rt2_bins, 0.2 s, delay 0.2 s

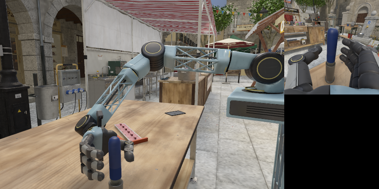R 392 648 921, -86 51 0, 51 86 0, 60, tips 0 -43 175, 30 40 178, 0 40 178, -30 40 178. Base. Camera 82 1012 1177, 51 -84 -16, -86 -52 0

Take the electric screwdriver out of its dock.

0 127 128 128 128 128 128 162 128 132 128 128 125 128 128 124 128 128 124 128 128 128 128
